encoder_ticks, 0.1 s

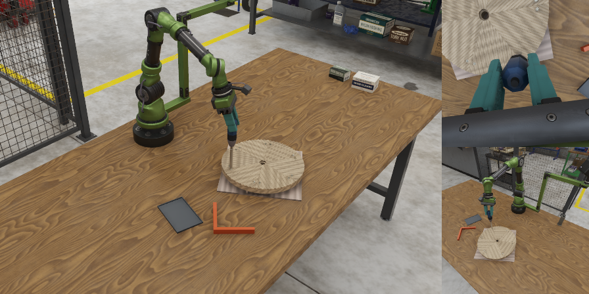R joints -10 8 -16 102 -4 66 121, 425 0 234, 26 15 -95, 47 -88 -1, 31. Camera 1272 -1065 1079, -53 63 -57, 76 65 2
1938,2136,1866,3211,2006,2804,3425,31

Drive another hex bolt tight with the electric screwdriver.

1939,2138,1866,3215,2009,2798,3426,0
